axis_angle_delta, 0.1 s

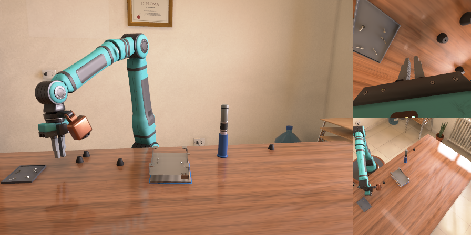R 371 -538 64, 10 4 -99, -32 95 1, 11. Base. Camera 1427 -802 418, -78 58 -21, 59 80 2

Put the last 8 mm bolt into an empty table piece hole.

position: -4.1 -5.2 -0.5; rotation: -0.26 0.83 -0.50 10.0
base: 0.0 0.0 0.0
